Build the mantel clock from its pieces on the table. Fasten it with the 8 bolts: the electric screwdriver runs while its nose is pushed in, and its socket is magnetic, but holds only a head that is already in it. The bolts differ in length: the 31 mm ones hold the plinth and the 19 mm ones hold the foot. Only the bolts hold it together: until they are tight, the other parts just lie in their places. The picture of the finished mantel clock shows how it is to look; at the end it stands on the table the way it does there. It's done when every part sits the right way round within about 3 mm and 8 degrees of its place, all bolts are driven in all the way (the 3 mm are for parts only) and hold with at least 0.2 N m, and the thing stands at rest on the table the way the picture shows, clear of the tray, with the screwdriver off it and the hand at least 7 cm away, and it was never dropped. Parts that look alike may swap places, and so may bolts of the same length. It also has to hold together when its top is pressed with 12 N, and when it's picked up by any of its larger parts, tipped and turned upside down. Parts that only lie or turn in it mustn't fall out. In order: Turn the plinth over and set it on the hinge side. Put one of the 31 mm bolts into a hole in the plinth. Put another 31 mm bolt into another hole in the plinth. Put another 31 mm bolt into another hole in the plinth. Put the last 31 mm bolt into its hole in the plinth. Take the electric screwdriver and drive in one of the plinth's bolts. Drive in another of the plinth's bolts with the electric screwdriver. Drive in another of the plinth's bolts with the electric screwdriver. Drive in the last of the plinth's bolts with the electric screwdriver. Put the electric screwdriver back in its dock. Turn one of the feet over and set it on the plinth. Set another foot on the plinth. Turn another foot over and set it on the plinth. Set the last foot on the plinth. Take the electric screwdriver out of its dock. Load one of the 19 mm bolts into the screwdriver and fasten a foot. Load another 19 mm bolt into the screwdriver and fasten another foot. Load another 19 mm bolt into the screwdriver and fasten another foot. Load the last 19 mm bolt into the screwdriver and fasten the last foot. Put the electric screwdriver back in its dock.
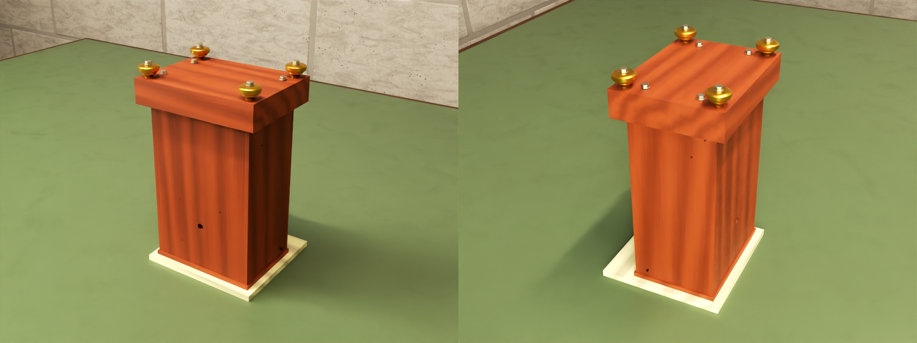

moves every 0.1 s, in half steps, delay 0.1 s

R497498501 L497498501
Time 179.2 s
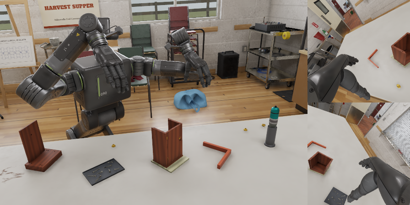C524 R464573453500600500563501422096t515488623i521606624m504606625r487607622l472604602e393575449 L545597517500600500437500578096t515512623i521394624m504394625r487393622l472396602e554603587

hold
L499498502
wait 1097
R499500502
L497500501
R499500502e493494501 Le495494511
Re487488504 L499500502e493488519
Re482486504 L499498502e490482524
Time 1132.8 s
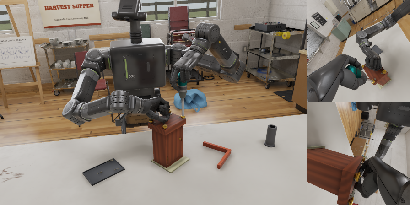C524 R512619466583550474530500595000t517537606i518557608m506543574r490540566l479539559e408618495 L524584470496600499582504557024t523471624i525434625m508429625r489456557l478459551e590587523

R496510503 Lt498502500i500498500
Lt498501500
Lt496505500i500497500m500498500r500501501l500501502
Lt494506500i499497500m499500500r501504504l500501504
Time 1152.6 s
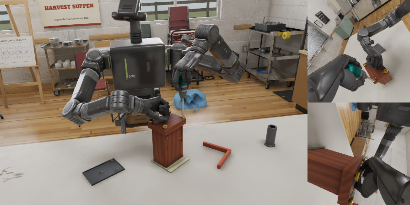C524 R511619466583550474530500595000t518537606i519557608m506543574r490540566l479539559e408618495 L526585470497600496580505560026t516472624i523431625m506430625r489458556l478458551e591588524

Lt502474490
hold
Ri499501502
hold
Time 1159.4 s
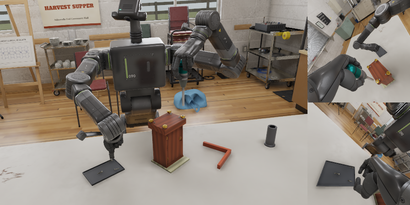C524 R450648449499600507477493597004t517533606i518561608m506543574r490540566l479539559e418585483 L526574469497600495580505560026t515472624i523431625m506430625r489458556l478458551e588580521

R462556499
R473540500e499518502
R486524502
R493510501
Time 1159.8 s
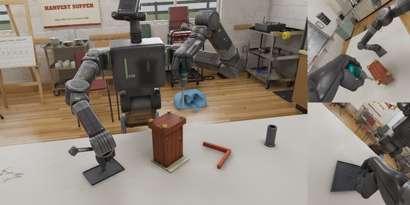C524 R441661449497600507477493597004t517533606i518561608m506543574r490540566l479539559e417591484 L526574469497600495580505560026t515472624i523431625m506430625r489458556l478458551e588580521

hold
R499500502
hold
hold
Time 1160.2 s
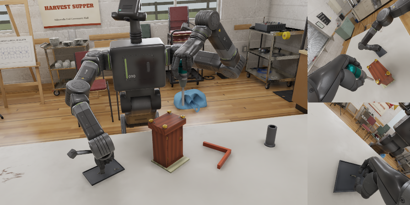C524 R440663448497600507477493597004t517533606i518561608m506543574r490540566l479539559e417592484 L526573469497600495580505560026t515472624i523431625m506430625r489458556l478458551e588580521

hold
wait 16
R496500503
R492506503
R486510502499500497500
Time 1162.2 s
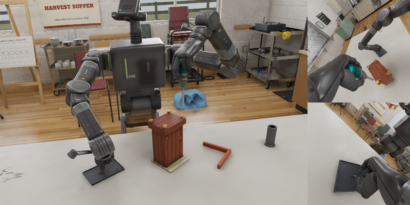C524 R440663448497600507477493597004t517533606i518561608m506543574r490540566l479539559e417592484 L526574469497600495580505560026t515472624i523431625m506430625r489458556l478458551e588580521

R484514501
R487516503
R494514504
R496508503
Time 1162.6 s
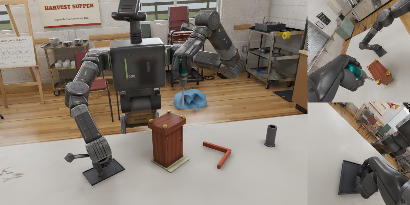C524 R437667448499600506477493597004t517533606i518561608m506543574r490540566l479539559e416594485 L526574469497600495580505560026t515472624i523431625m506430625r489458556l478458551e588580521

R497504501
hold
hold
R498498504 Lt503474491
hold
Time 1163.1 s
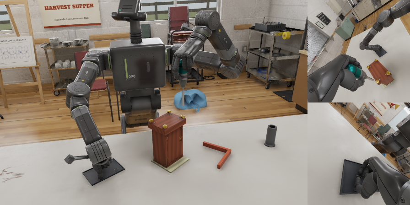C524 R437668448499600506476493597004t517533606i518561608m506543574r490540566l479539559e417595485 L526574469497600495580505560026t515472624i523431625m506430625r489458556l478458551e588580521

hold
hold
hold
R499500502
hold
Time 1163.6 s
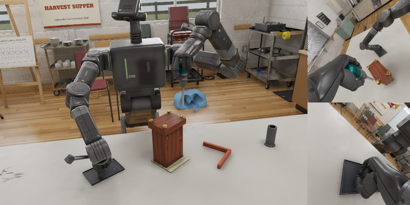C524 R437668448499600506477494597004t517533606i518561608m506543574r490540566l479539559e416595485 L526574469497600495580505560027t515472624i523431625m506430625r489458556l478458551e588580521

R498500504
R498502504t500499501
hold
Ri499500500
hold
Rt500500501i500499500
Rt501503500i501497499m500500499r500501499l500500499
Rt501505498i501495497m500500497r500500497l500500497
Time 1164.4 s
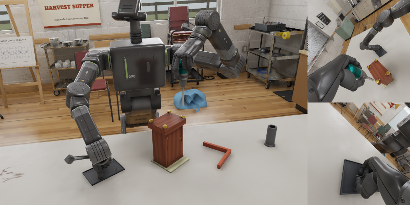C524 R437668448499600506476494597003t517534605i518560608m506543574r490540566l479539559e417595485 L526574469497600495580505560027t515472624i523431625m506430625r489458556l478458551e588580521

Rt501506498i501494497
Rm500500497r500500497l500500497
Ri500498500m500500497r500500497l500500498
Rt500502500i500499500m500500497r500500497l500501498
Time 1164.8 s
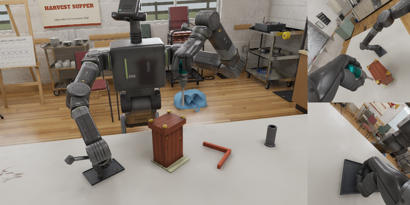C524 R437669448499600506476494597000t518540604i519554605m506543570r490540563l479539556e417595485 L526574469497600495580505560027t515472624i523431625m506430625r489458556l478458551e588580521

Ri500499500m500500497r500500497l500501498
Rt500502500i500497500m500500497r500500497l500501498
Rt500503500m500500497r500501497l500501498
Rt500502500m500500497r500501497l500501498
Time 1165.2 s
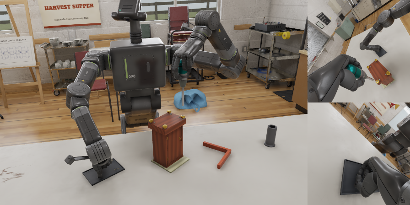C524 R437669448498600506477493597000t518540604i519554606m507543567r490540559l479540553e417595485 L526574469497600495580505560027t515472624i523431625m506430625r489458556l478458551e588580521

R499498502t499498501i499501501m500501498
R499496502t499498501m500501501r500501501l500500501
Rt499500500i500500501m500500504r500500504l500499503
R499500502t500503499i500497499m500500503r500500503
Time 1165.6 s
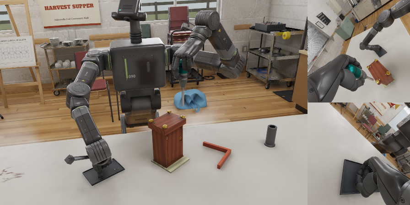C524 R437668448499600506476494597000t518539605i519555607m507544565r490541558l479541552e417595485 L526574469497600495580505560027t515472624i523431625m506430625r489458556l478458551e588580521

Rm500500501r499500501l500500501
R498498504m500501498r499501498l500501499 Lt503473490
Rm500500499r500501499
hold
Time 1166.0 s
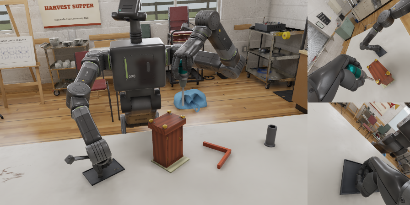C524 R437668448498600506476493597000t518540605i519554607m507544566r490542559l478541554e417595485 L526574469497600495580505560026t515472624i523431625m506430625r489458556l478458551e588580521

R499498502l500499500
hold
hold
Rt500503499
Rl501501500
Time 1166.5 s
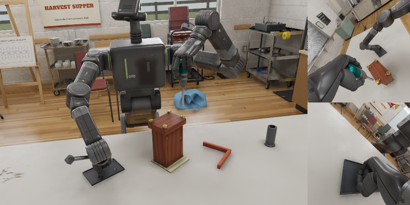C524 R437668448499600506477494597000t518540605i519554607m507544566r490542559l478540553e417595485 L526574469497600495580505560026t515472624i523431625m506430625r489458556l478458551e588580521

Rm500500499r500500499
Ri501497499
R499500502
hold
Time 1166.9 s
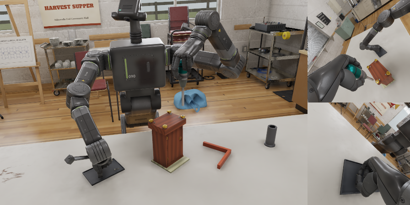C524 R437668448499600506477494597000t517541605i519554607m507544566r490542559l479541553e417595485 L526574469497600495580505560026t515472624i523431625m506430625r489458556l478458551e588580521

hold
Rm500500501r500500501
hold
Rl500499501
Rm500500501
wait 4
Lm501514495
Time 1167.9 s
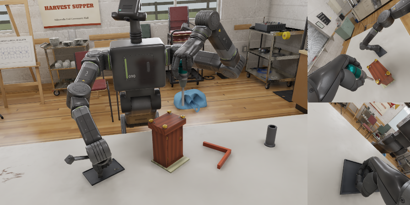C524 R437668448498600506477494597000t517541605i520554607m507544567r490542559l479540554e417595485 L526574469497600495580505560026t515472624i523431625m506430625r489458556l478458551e588580521

Rt501502499
Lm500514495
Ri500498499
hold
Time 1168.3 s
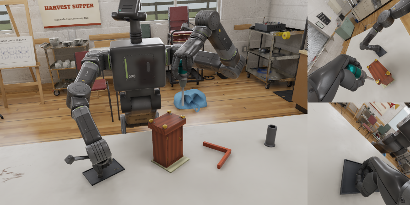C524 R437668448498600506477494597000t518541605i520554607m507544567r490542559l479540554e417595485 L526574469497600495580505560027t515472624i523431625m507430625r489458556l478458551e588580521

R498498504
R498492504
R499484502t500503499
R499480502i500497499
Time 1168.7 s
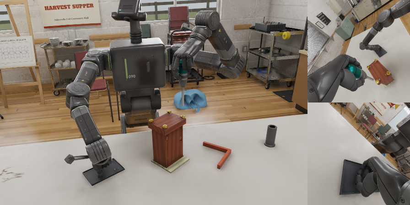C524 R437668448498600506477494597000t518541605i519554607m507544567r490542559l479540554e416595485 L526574469497600495580505560027t515472624i523431625m507430625r489458556l478458551e588580521

R499482502t500504498i500496498m500500499r500500499l500501499
R499488502t501505498i501495498m500501498r499500498l500501498
Ri501495497m500500497
Rt501506497m500500497r500501498l500501498
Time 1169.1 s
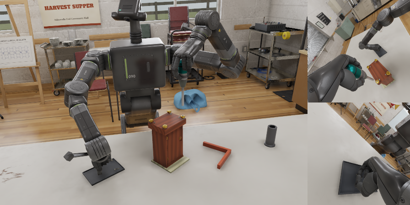C524 R437665448499600506477494597000t518541606i519554608m507545565r490542558l478541553e415593485 L526574469497600495580505560027t515472624i523431625m507430625r489458556l478458551e588580521

Rm500500498r500501498
hold
Rm500501499
Lt504473490
hold
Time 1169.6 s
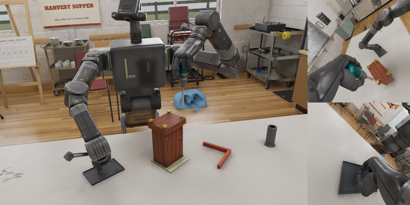C524 R437665448499600506477494597000t518541606i519554608m507545563r490543556l478542551e415593485 L526574469497600495580505560027t515472624i523431625m507430625r489458556l478458551e588580521

hold
hold
Lt502473490
hold
